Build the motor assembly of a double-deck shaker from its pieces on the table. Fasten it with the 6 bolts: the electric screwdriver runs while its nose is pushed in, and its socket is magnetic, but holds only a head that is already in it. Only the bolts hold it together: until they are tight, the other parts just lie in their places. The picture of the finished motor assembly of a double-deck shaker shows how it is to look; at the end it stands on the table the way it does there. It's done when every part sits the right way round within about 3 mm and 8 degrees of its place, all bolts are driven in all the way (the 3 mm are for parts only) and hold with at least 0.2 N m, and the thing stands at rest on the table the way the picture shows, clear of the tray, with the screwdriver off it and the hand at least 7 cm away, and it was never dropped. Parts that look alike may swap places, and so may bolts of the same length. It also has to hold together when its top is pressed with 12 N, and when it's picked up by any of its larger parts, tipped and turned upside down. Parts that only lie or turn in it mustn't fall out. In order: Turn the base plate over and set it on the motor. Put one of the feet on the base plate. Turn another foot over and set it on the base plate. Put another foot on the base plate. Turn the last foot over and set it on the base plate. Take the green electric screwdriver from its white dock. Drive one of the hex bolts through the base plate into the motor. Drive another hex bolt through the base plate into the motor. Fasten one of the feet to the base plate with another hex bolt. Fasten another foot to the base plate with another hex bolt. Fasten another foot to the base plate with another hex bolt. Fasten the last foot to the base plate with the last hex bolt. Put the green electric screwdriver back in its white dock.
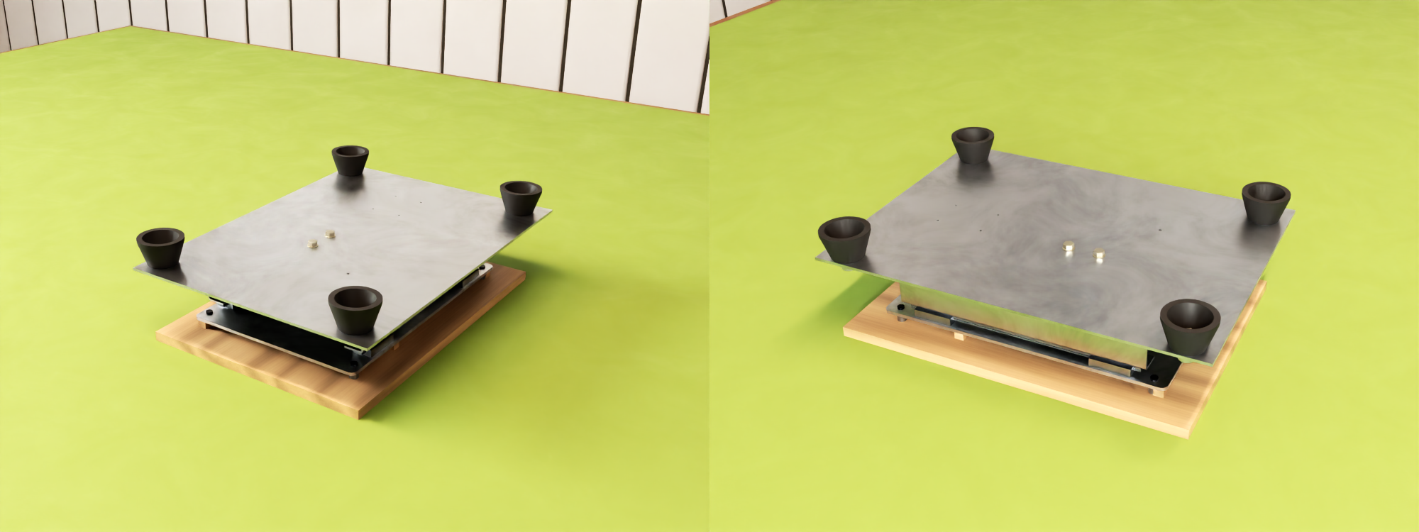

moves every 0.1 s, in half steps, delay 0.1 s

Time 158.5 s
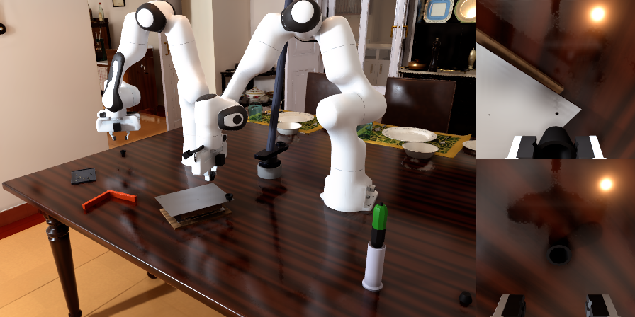C520 R357642704500600500599500511044e420502674 L474640575500600500541500591027e557509589

R506544500 L500520500
R506554500 L499520499
R504552499 L500518500
R501540499 L500514500
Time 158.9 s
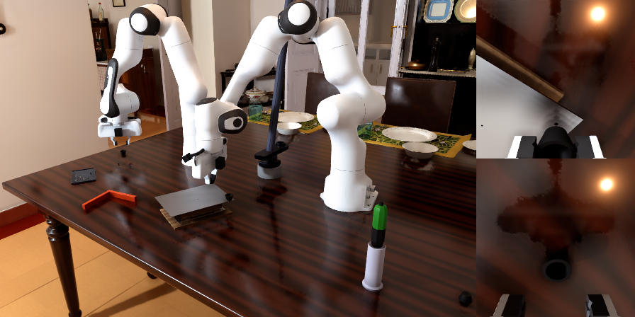C520 R358650704500600500599500511044e411506673 L474644575500600500541500591027e554511591

R500526500
R501518501 L500502500500500500515
R499512501
R500510500
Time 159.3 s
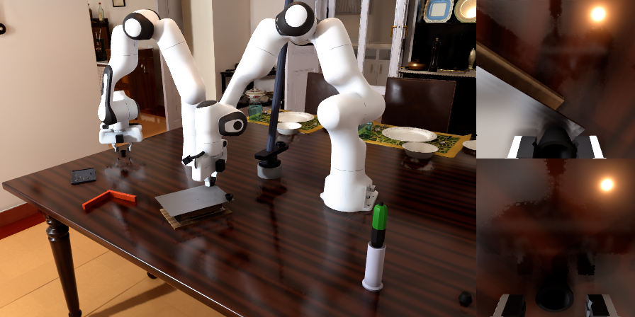C520 R358657704500600500599500511044e405510674 L474646575500600500541500591028e553513591

R500506500
R500502500
hold
hold
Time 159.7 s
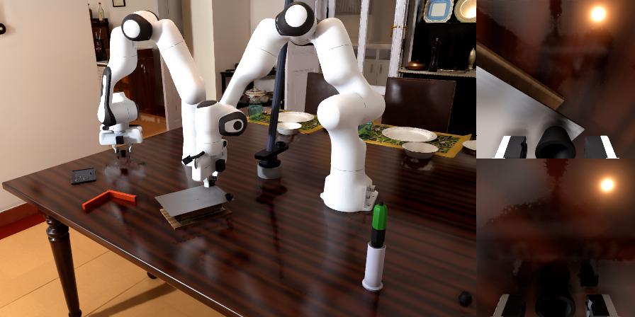C520 R358658704500600500599500511044e403511674 L474646575500600500541500591042e553512591

R500500500500500500497
hold
hold
R500500500500500500497
hold
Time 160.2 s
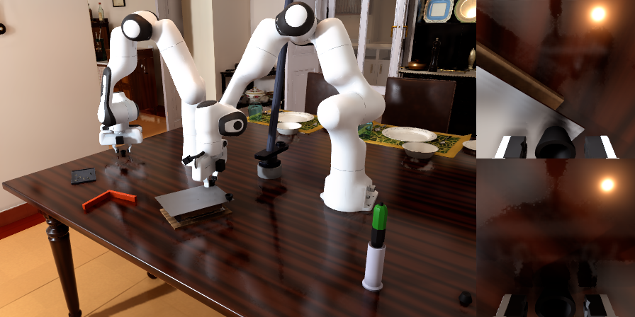C520 R358658704500600500599500511041e403511674 L474646575500600500541500591042e553512591

R500500500500500500497
hold
R500500500500500500497
hold
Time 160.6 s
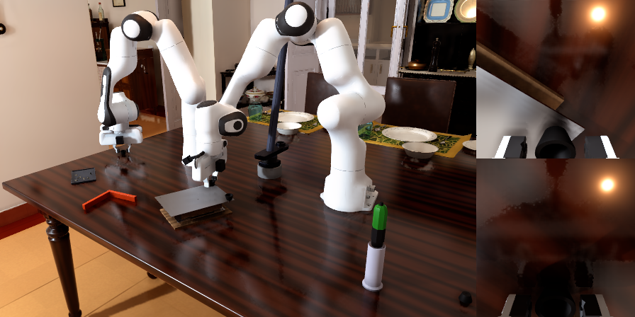C520 R358658704500600500599500511035e403511674 L474646575500600500541500591042e553512591

R500500500500500500497
hold
R500500500500500500497
hold
